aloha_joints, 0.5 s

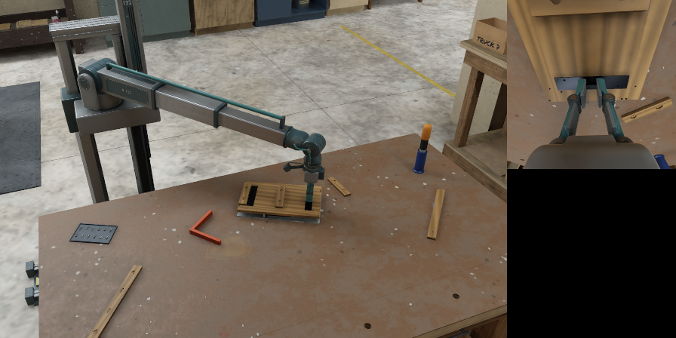R joints -43 85 264 261 0 -86 -19, 769 659 55, -1 -2 -100, -88 48 0, 17. Torso joints 640. Base. Camera 2114 -33 1209, -78 27 -56, 34 94 -2
[-0.745, 1.481, 0.264, 0.261, -0.007, -1.505, -0.327, 0.17, 0.640, 0.000, 0.000, 0.000]

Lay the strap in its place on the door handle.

[-0.747, 1.478, 0.263, 0.261, -0.009, -1.500, -0.327, 0.09, 0.640, 0.000, 0.000, 0.000]
